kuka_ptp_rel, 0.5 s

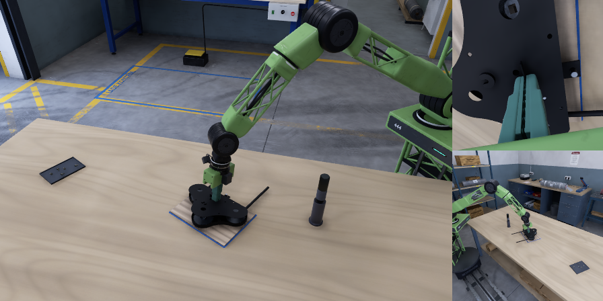R joints 4 57 82 10 33 -129, 1033 -48 42, 16 8 -98, -88 -43 -18, 1. Torso joints 640. Base. Camera 1393 799 923, -35 -73 -59, -91 42 0

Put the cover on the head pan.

PTP_REL {A1 -0.12, A2 0.49, A3 -0.05, A4 -0.10, A5 -0.83, A6 -0.41}
GRIP(0.0)
